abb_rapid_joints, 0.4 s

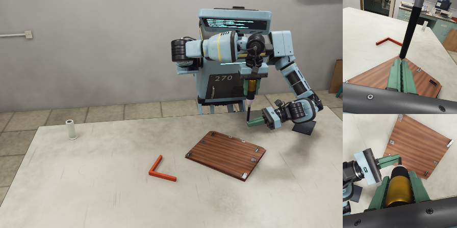R joints 145 14 -91 82 115 -98 71, 492 -26 359, 0 1 -100, -2 -100 -1, 35. L joints 67 26 -40 103 -80 57 -49, 491 -13 195, 0 -97 -24, -100 0 0, 2. Torso joints 392. Base. Camera 1671 -446 995, -85 6 -52, 8 100 -3
T_ROB_R: MoveAbsJ [144.5,13.8,-91.3,82.2,114.9,-97.9,71.5], vmax, fine, tool0;
T_ROB_R: g_MoveTo 34.7;
T_ROB_L: MoveAbsJ [66.5,26.2,-39.7,103.0,-79.9,57.4,-48.9], vmax, fine, tool0;
T_ROB_L: g_MoveTo 1.6;
Set_torso [392.1];
Set_base [0.0,0.0,0.0];

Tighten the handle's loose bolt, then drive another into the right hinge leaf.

T_ROB_R: MoveAbsJ [143.2,13.8,-89.2,82.2,113.4,-99.3,59.7], vmax, fine, tool0;
T_ROB_R: g_MoveTo 24.8;
T_ROB_L: MoveAbsJ [66.2,26.4,-39.6,103.4,-79.8,57.3,-48.8], vmax, fine, tool0;
T_ROB_L: g_MoveTo 0.1;
